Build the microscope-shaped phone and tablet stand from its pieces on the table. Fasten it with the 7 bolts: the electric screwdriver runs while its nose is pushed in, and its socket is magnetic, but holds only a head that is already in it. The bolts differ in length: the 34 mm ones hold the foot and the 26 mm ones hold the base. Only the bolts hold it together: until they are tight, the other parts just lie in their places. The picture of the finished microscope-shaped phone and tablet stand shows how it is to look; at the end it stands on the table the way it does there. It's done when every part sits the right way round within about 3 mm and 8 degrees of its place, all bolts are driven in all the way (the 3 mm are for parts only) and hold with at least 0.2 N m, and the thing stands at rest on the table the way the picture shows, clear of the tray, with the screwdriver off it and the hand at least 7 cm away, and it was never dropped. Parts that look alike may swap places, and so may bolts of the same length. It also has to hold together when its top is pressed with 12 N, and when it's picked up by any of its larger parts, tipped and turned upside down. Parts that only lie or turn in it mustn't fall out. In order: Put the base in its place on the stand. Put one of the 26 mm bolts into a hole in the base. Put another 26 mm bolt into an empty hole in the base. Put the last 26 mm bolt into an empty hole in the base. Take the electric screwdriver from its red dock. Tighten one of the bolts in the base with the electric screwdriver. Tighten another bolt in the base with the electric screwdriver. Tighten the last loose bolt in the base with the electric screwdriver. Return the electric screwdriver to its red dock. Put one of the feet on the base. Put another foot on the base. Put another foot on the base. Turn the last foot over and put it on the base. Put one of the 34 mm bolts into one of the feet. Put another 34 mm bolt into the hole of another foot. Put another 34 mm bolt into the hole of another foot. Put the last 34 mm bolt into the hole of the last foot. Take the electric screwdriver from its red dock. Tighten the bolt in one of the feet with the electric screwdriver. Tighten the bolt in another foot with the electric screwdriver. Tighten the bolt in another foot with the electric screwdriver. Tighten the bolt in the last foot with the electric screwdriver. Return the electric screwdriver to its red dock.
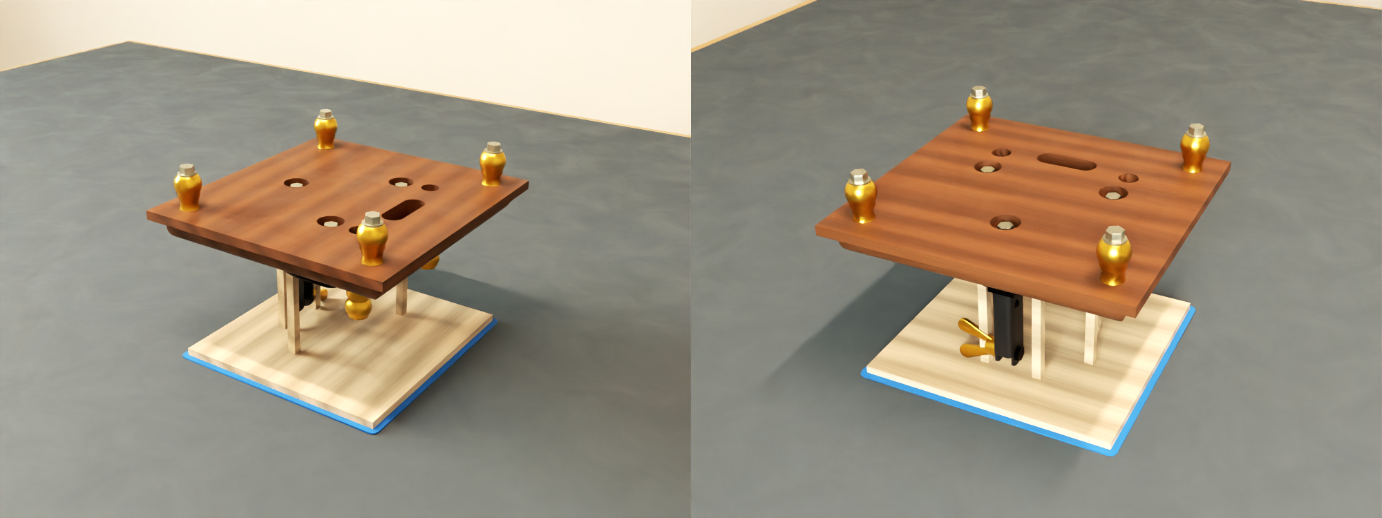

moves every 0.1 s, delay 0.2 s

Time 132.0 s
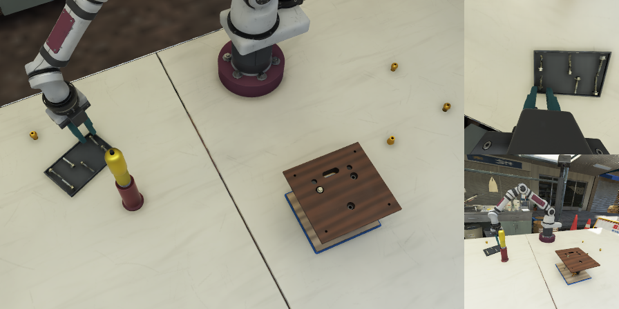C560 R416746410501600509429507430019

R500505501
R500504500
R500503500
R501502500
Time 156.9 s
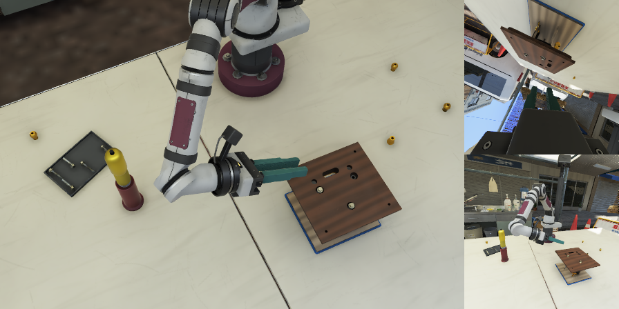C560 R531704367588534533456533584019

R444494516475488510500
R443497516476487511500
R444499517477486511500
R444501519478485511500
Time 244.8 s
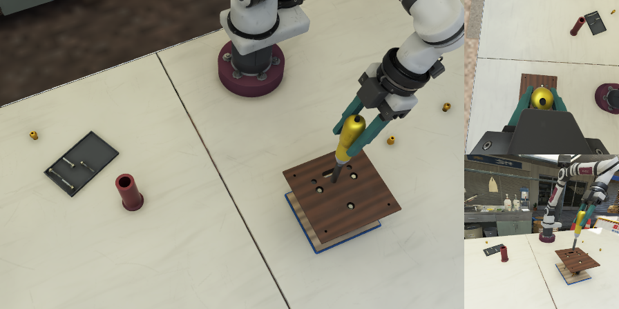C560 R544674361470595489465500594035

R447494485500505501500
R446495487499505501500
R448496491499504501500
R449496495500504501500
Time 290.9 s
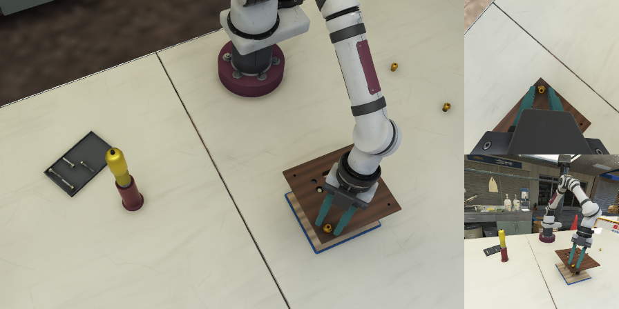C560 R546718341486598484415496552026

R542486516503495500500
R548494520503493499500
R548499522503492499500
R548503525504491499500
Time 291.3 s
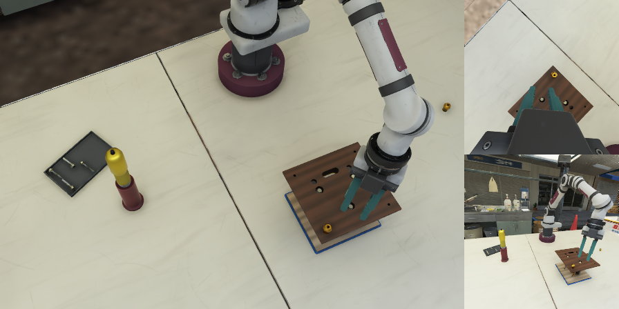C560 R560710346487598485412496548026

R550505527504491499500
R550507530504491498500
R549508532504491498500
R545507534504491498500
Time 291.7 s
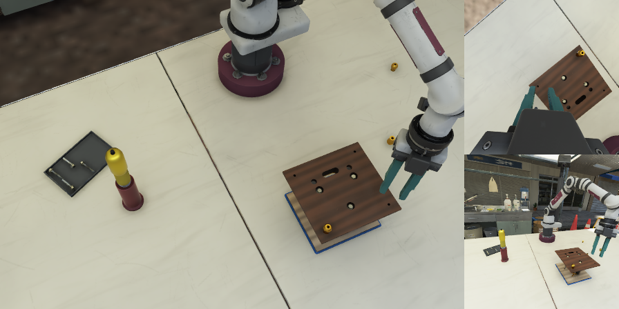C560 R580711357489599487407494537026

R541506535504490498500
R539508537504490498500
R538510539504491498500
R536511541504491499500
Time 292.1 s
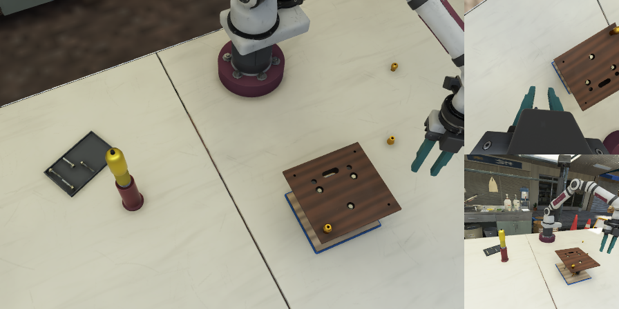C560 R598714371492599491403495524026

R534512544504491499500
R532513546504491498500
R530514546504491498500
R528515545504491498500
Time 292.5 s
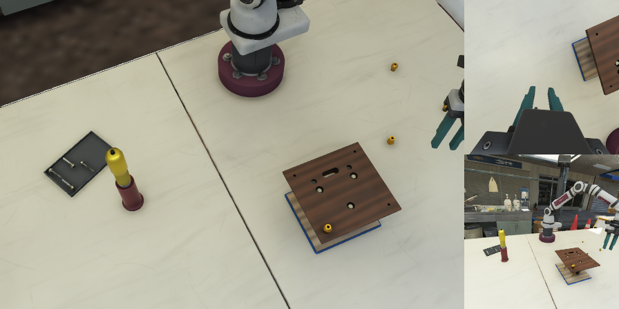C560 R612718388494600495401494511026

R527516545505491499500
R526518545505491499500
R525519545504491498500
R523522544504491498500
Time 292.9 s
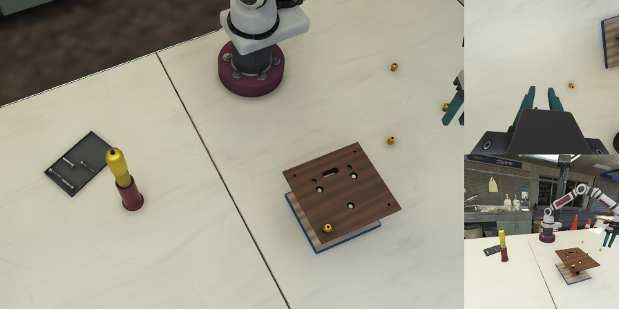C560 R624724406495600500400495498026

R520525543504492498500
R515527536503494499500
R509527528
R504524517501499499500
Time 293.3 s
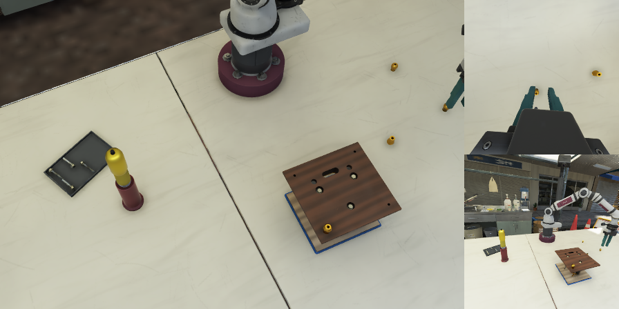C560 R633734424497600504401497487026

R501519508
R501511502
hold
hold
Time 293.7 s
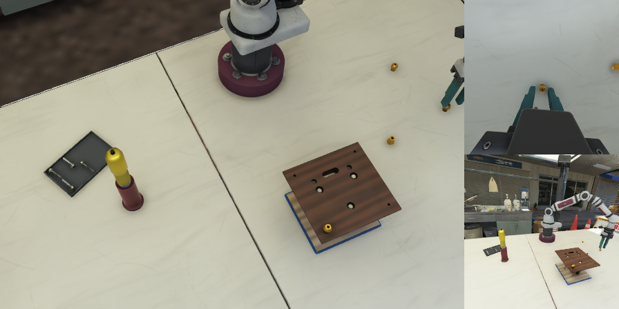C560 R634742430497600504401498485026

hold
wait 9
R498504501
R496509502
R497511502
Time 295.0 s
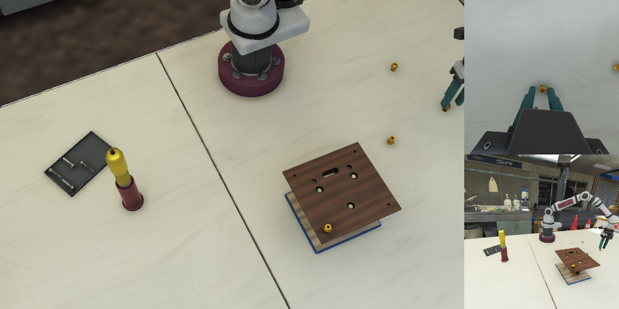C560 R634743430498600505401498485026

R499509501
R500506501
R500504500
R500503500
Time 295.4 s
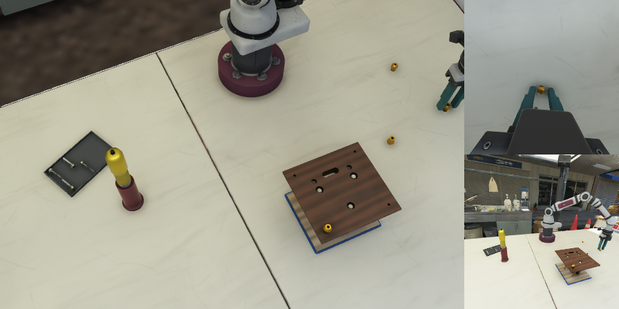C560 R633747431497600505401498485026

hold
R500501500
R500501500500500500487
hold
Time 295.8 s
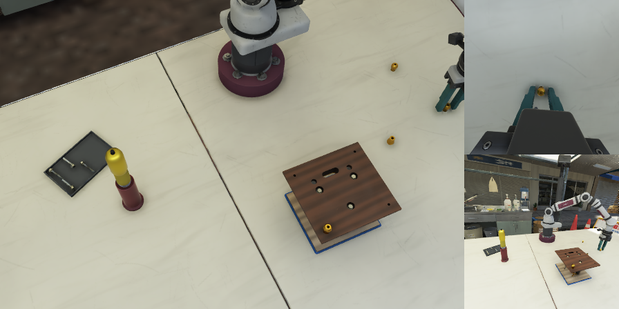C560 R633748431498600505401498485026

hold
hold
R500499500
R500496500
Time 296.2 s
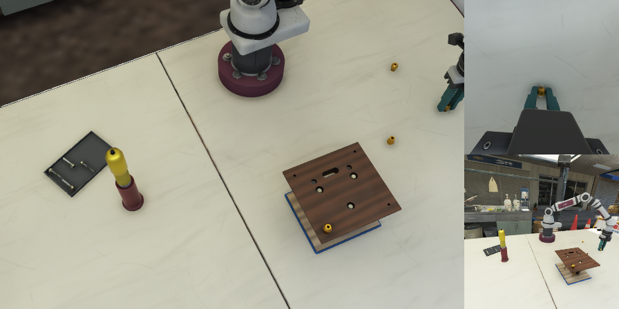C560 R633748431497600505401498485016

R501491500500500500496
R502486500
R502481500
R501485500
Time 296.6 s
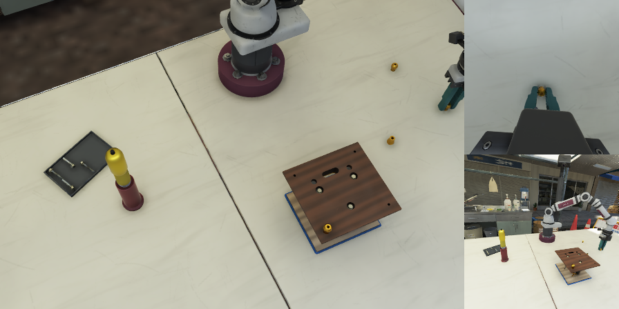C560 R633747431498600505401498485016

hold
hold
R500500500
hold
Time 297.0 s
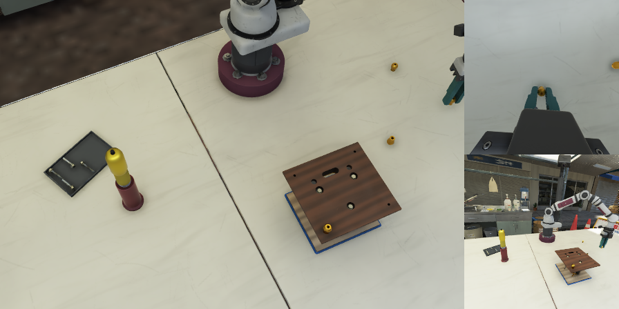C560 R634741431498600505401498485016

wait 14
R499495498
R498488495
R496480486500502500500
R492474474500505501500
R488471463500508501500
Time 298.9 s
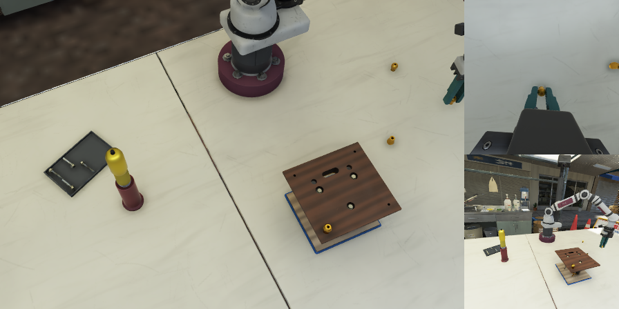C560 R634739430498600505401499485016

R484472456500510501500
R481474453500512501500
R479475452499513502500
R476478453499512502500
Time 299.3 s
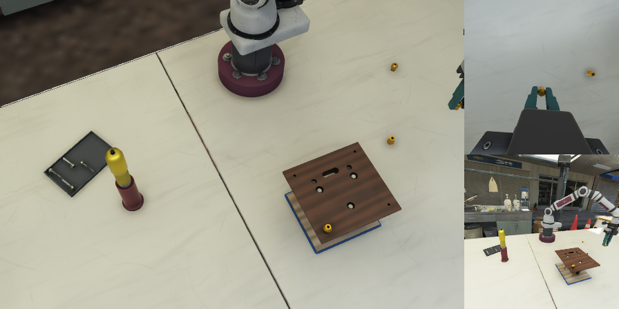C560 R629728417498600506400498495016

R472482454500512502500
R470484453500512502500
R469485453499512502500
R468487454499512502500
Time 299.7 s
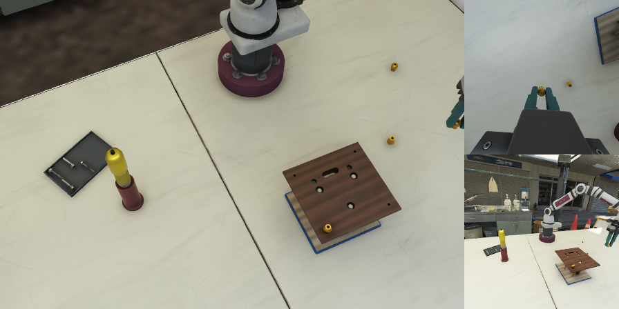C560 R619719397498600506401497512016

R466490456499512502500
R464492459500512501500
R461495462500512501500
R461497464499512502500
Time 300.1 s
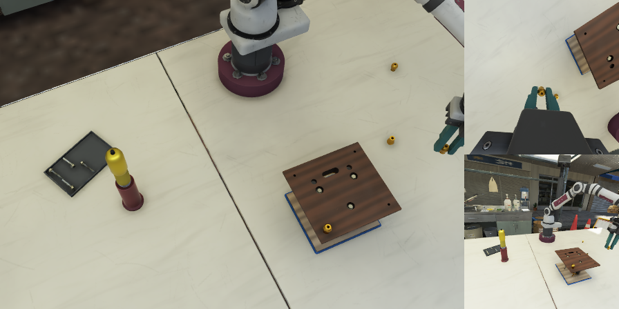C560 R606713379497600507404495529016

R461500465499512502500
R463504468500511502500
R467509474500508501500
R475513481499504501500
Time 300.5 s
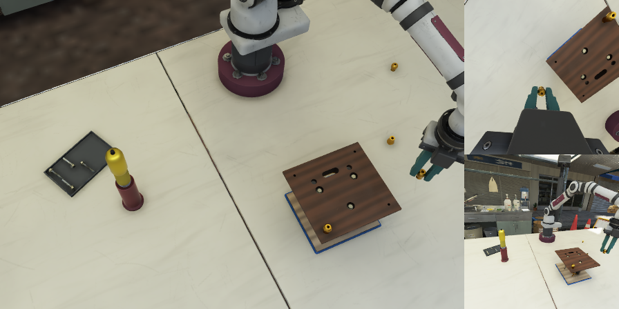C560 R590712363497600507411494545016

R485516489499502501500
R493516495
R497514499
R499509500
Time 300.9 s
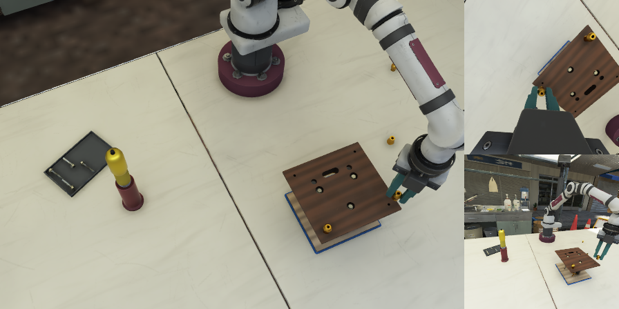C560 R579716355497600508415493551016

R500504500
hold
hold
R500500500
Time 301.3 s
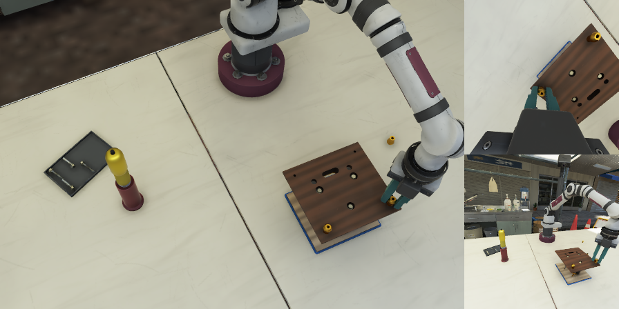C560 R579720355496600508415493552016

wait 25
R500501500
R500502500
R500502501
R500502501
hold
R499502500
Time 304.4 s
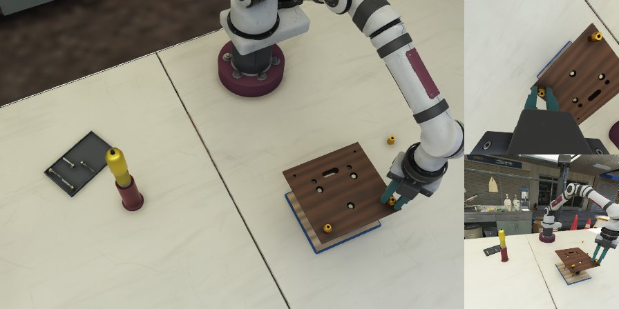C560 R579721355496600508415493552016

hold
R500502500
R500501500500500500514
R500500500500500500510
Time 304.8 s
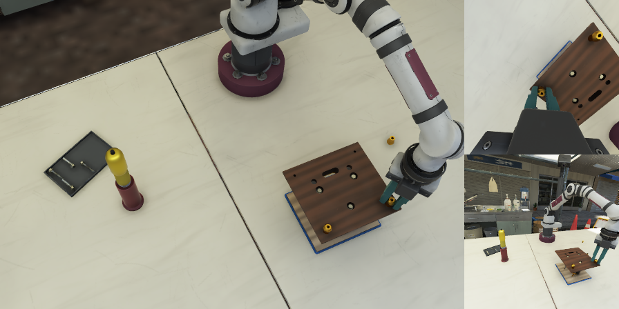C560 R578722355496600508415493552016

R500500500
hold
hold
hold
hold
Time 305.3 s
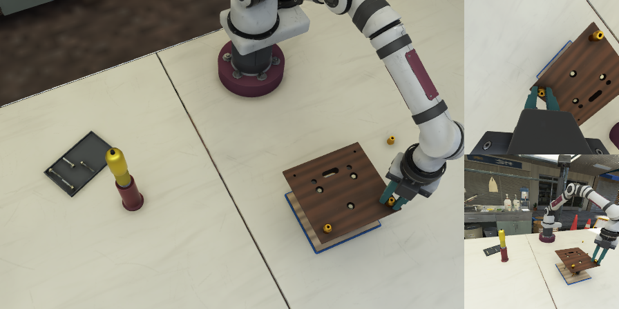C560 R578722355496600508415493552017

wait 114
R500495500
R501488500
R504481504
R509476510500499500500
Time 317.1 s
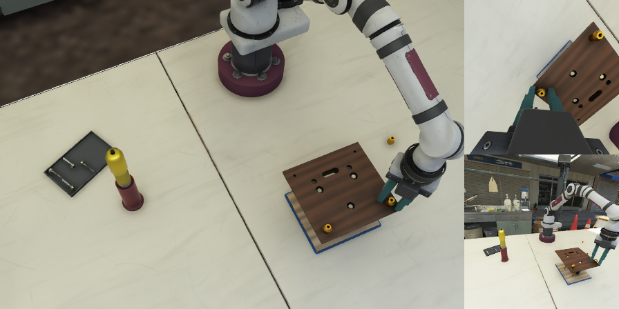C560 R578722355496600508415493552026

R517479521501497499500
R526486531502495499500
R531494540503493499500
R532499546504491499500
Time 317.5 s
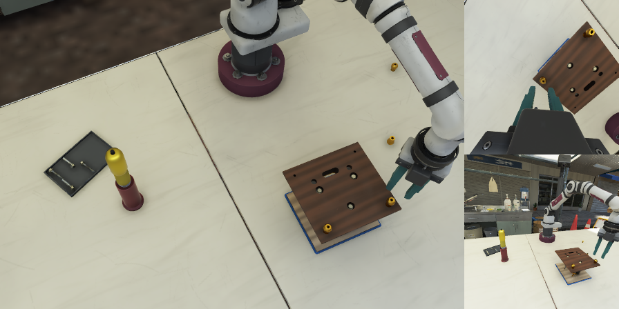C560 R582713359497600507414493550026

R529501547505490499500
R526502547505490498500
R524504548505490498500
R522506550505491498500
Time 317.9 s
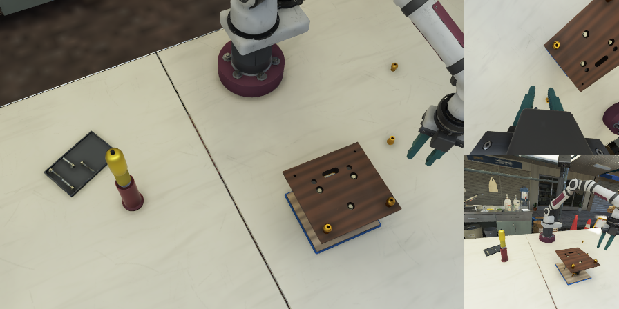C560 R595712377497599511408492539026

R519508551505491499500
R518510551504490499500
R516512550504490498500
R513511550505490498500
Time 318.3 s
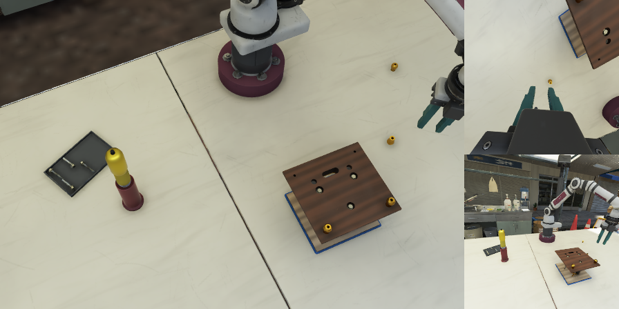C560 R604714397497599516404492526026

R510512551505491498500
R507514551505491498500
R504515552505490498500
R501515553505490499500
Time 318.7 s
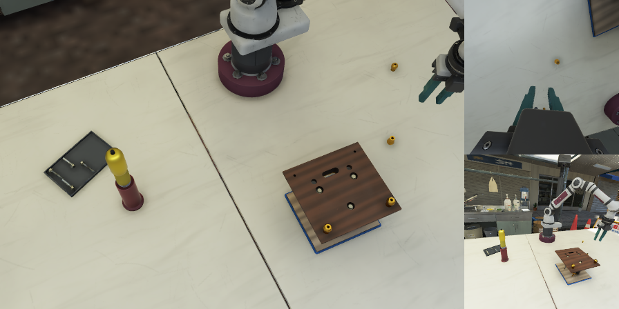C560 R610719417496598520401493512026

R498517552504490499500
R496519549504490498500
R494522548505491498500
R493526547505492499500
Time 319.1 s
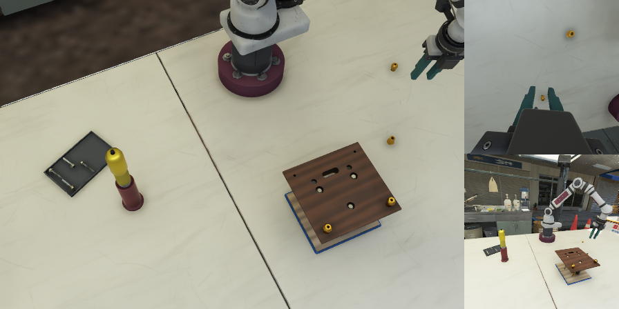C560 R611725439494597525400495498026

R492528539504493499500
R492527529
R494524518
R497520510501499500500
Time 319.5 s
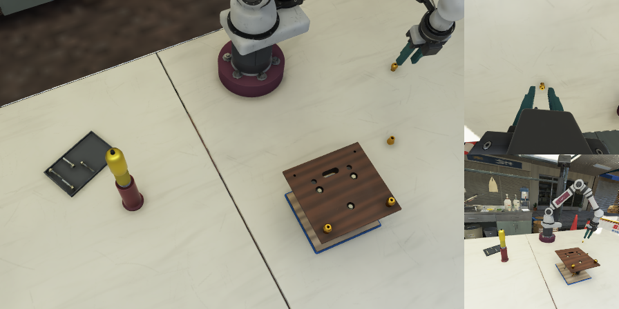C560 R608735457493596529401497486026

R499512504
R500505501
hold
hold
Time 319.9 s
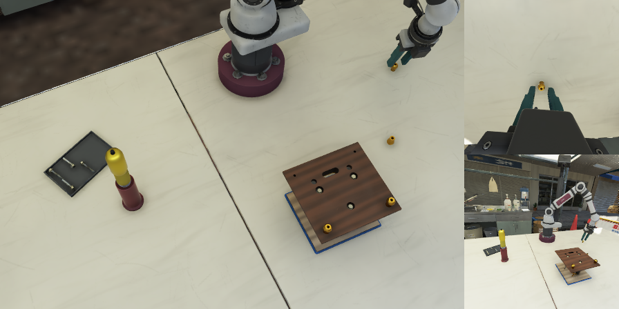C560 R606743462492595530401497484026

hold
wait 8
R500501500
R500505501
R500508502
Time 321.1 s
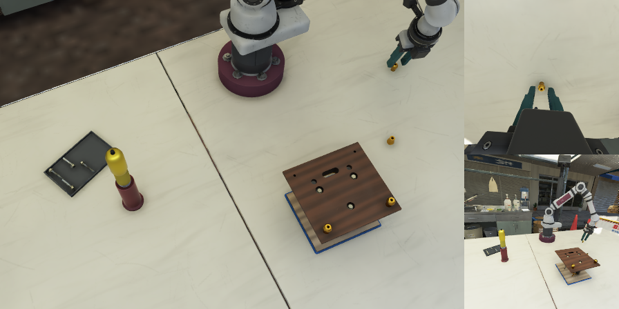C560 R606743462493595530401497484026

R500509502
R500507502
R500506501
R500504501
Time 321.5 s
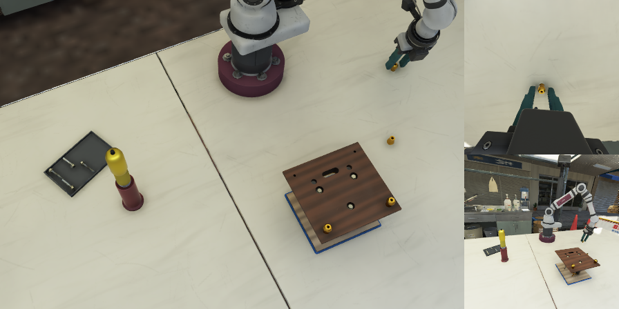C560 R606747463492595530401497484026

hold
R500501500
R500501500500500500487
hold
